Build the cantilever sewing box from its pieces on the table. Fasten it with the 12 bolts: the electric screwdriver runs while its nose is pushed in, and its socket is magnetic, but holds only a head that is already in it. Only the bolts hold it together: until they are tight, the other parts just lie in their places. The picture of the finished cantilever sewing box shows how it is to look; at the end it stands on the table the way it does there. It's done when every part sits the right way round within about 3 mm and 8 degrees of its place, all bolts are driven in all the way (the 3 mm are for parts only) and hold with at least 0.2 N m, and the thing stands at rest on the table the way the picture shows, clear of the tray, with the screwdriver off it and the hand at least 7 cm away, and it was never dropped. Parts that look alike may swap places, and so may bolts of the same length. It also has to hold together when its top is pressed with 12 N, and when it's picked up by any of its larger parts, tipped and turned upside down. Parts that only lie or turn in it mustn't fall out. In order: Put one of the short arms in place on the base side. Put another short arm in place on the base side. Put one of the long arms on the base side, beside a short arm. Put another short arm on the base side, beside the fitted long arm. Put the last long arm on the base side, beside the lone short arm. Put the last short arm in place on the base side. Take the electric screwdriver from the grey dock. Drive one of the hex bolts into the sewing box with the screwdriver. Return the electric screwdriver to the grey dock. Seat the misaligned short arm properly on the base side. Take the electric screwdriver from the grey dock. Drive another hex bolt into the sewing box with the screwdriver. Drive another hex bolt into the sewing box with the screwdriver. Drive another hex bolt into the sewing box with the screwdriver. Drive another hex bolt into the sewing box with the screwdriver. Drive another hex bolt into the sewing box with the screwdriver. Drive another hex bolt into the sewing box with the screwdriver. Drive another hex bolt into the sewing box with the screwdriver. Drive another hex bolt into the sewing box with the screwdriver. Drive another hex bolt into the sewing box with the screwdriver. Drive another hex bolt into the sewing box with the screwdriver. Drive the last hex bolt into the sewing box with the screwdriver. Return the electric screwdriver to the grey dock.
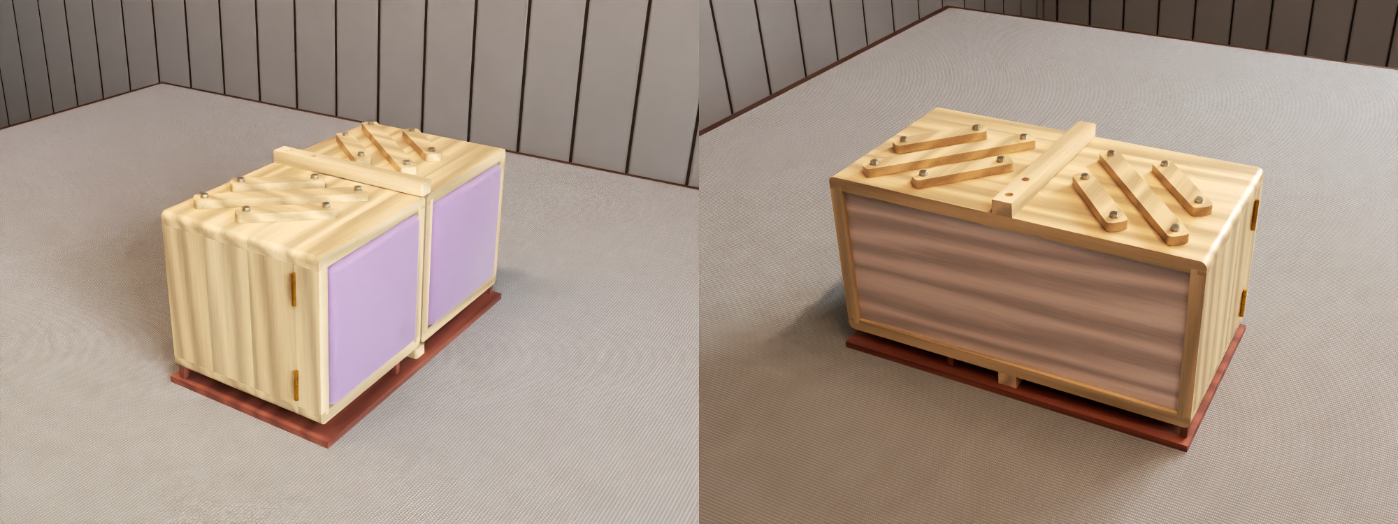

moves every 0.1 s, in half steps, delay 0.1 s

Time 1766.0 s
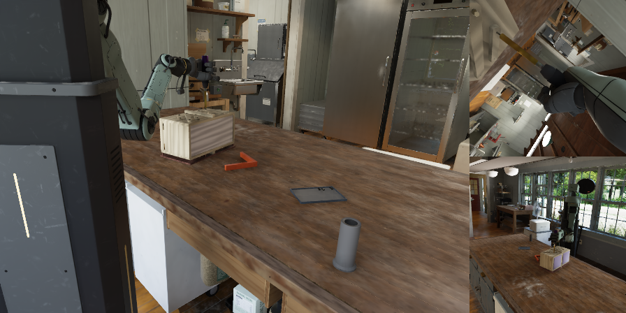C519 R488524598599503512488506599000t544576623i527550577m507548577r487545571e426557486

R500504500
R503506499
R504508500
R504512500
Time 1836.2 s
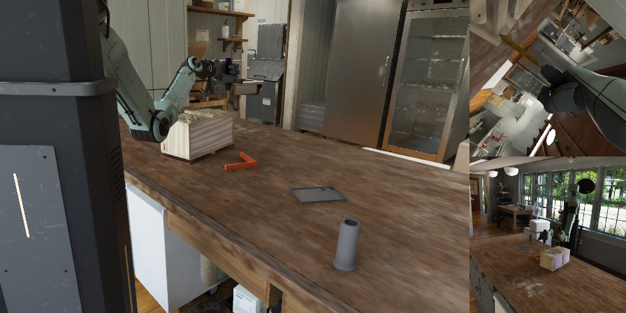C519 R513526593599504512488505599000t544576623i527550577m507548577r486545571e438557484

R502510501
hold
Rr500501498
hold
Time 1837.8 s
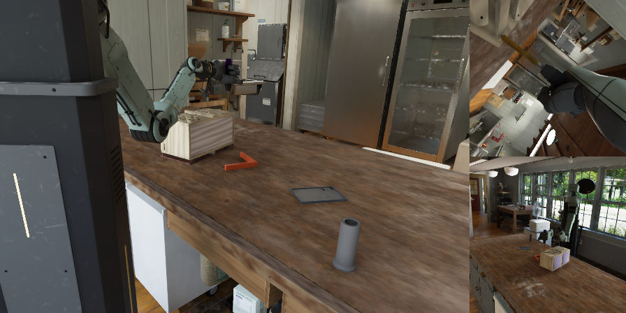C519 R513527593599504512488505599000t544576623i527550577m507548577r486545571e438557483

R502510501
hold
R502510501
hold
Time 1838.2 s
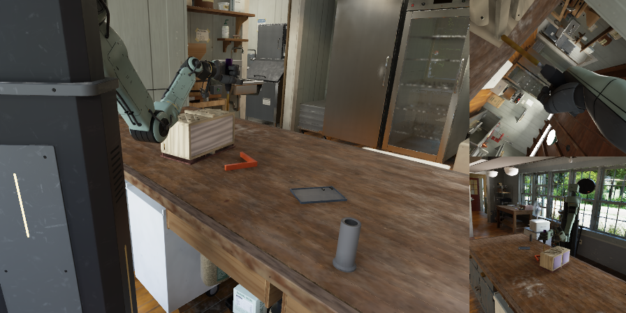C519 R513527593599504512488506599000t544576623i527550577m507548577r487545571e438557483

R502510501
hold
Rm499503498
R503510499
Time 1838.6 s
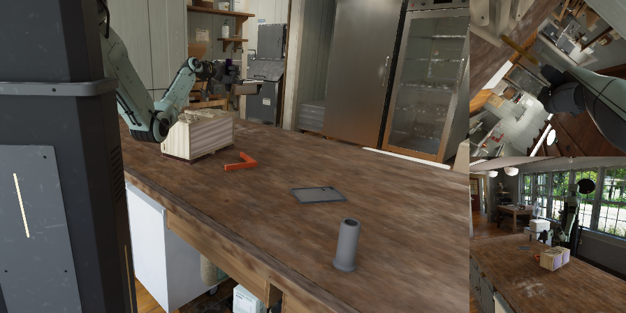C519 R513527593599504512488506599000t544576623i527550577m507548577r487545571e438557483

Ri502507494r499501499
R502510501
hold
Ri501507494m500503497
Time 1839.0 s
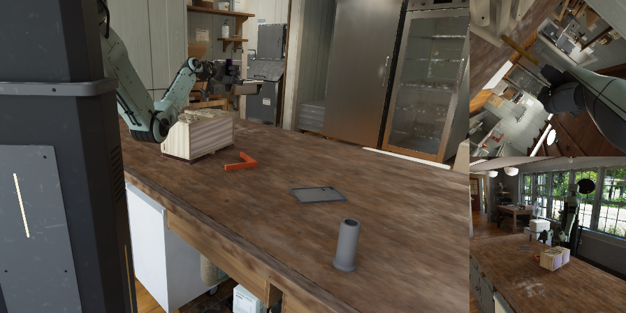C519 R514527593599505512488505599000t544576623i528550577m507548577r486545571e438557483

hold
hold
hold
Rm501503497
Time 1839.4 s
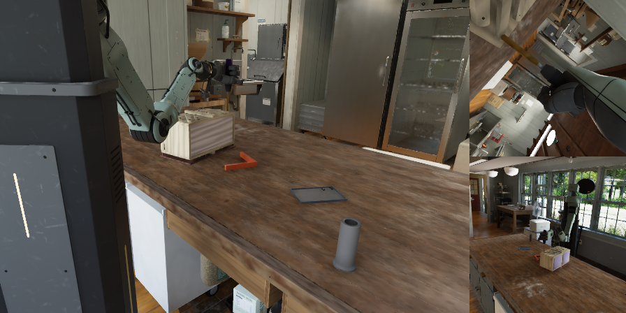C519 R513527593599504512487505599000t544576623i528550577m507549577r486545571e438557483

Rr501500498
R502508501i500507494
hold
Rr500501498
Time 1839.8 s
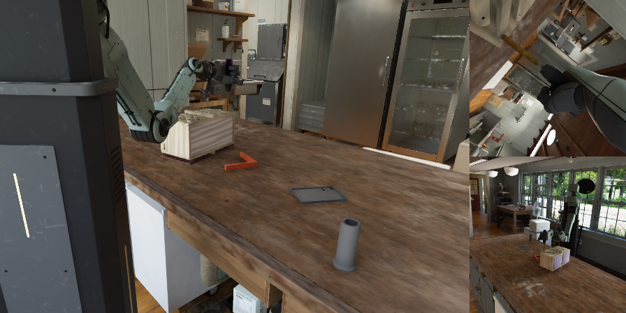C519 R514527593599505512488505599000t544576623i527550577m507548577r487545571e438557483

hold
hold
Rm500503497
hold
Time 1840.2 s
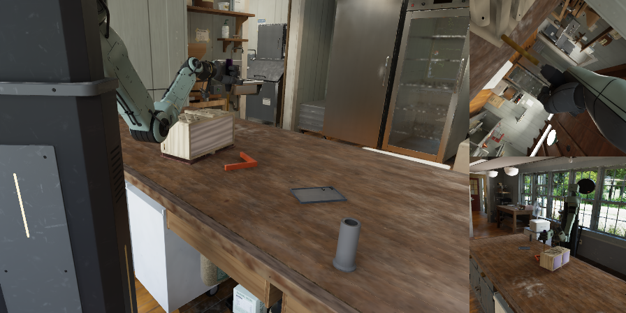C519 R514527593599505512488505599000t544576623i527550577m507548577r487545571e438557483

hold
Ri501507494
hold
hold
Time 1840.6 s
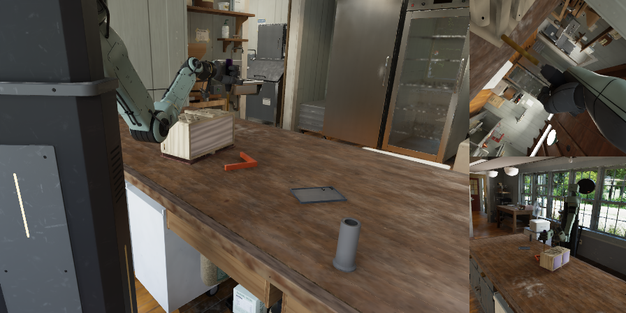C519 R514527593599505512488505599000t544576623i527550577m507548577r487545571e438557483

Rm499504498
hold
hold
hold
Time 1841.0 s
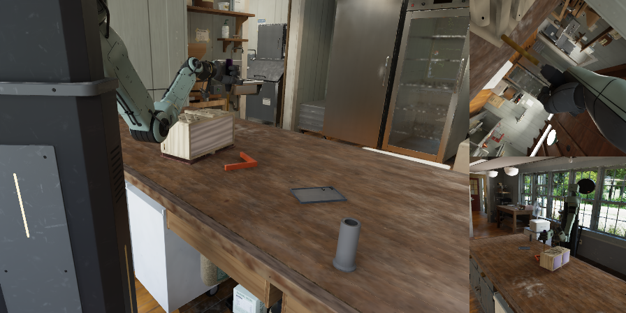C519 R514527593599505512488505599000t544576623i527550577m507548577r487545571e438557483

hold
R502504501r499501498
R502498501m501503497
R497488501
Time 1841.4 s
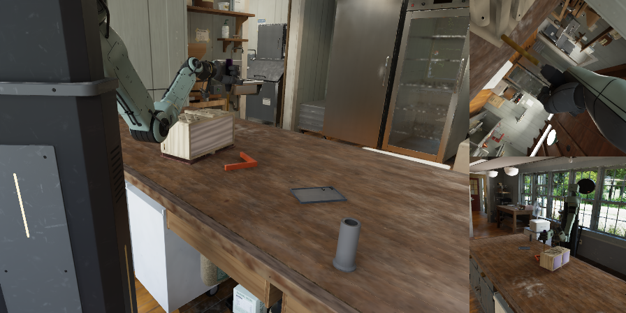C519 R514527593599505512488506599000t544576623i527550577m506549577r487545571e438557483

R493478500
R493474500
R497484498r500501498
hold
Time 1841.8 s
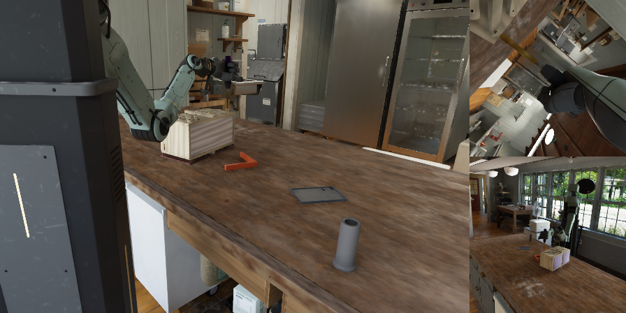C519 R513523593599503511488506599000t544576623i527550577m507548577r486545571e437556484

R500500500
hold
hold
Rm499503497r501501498
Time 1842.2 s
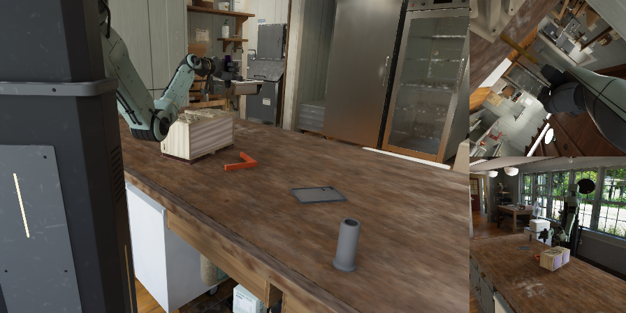C519 R513523593599503511489506599000t544576623i527550577m507548577r486545571e437556484

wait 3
Rr500502498
hold
hold
Rm500504498
Rr499501499
hold
